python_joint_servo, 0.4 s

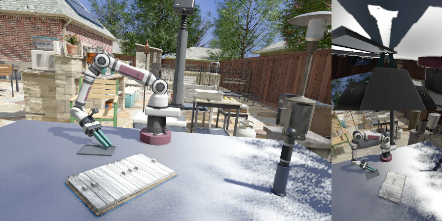R joints 79 64 97 8 90 -14, 174 -210 20, 41 76 -50, -88 48 0, 11. Camera 1064 57 396, -98 -1 -21, -3 100 7
arm.servo_j([1.387, 1.111, 1.695, 0.138, 1.572, -0.247])
arm.gripper.move(0.011)

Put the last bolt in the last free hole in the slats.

arm.servo_j([1.352, 1.125, 1.645, 0.082, 1.620, -0.255])
